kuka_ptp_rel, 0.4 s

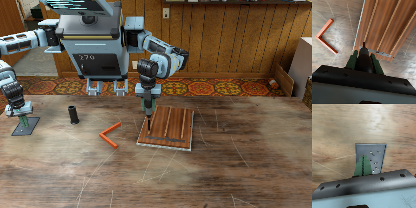R joints 125 49 -115 97 -89 69 29, 526 -297 800, 0 1 -100, 30 -95 -1, 2. L joints 106 50 -64 89 -99 104 -150, 560 341 930, 0 0 -100, 9 100 0, 36. Torso joints 376. Base. Camera 1488 387 1587, -83 -1 -56, -1 100 0

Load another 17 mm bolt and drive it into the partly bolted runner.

R: PTP_REL {A1 2.36, A2 1.47, A3 2.33, A4 2.64, A5 2.98, A6 1.46, A7 -5.19}
R: GRIP(0.0)
L: PTP_REL {A1 3.93, A2 0.91, A3 -2.83, A4 0.91, A5 4.68, A6 -0.67, A7 1.53}
L: GRIP(0.1)
SET_torso({t1 -1.0})
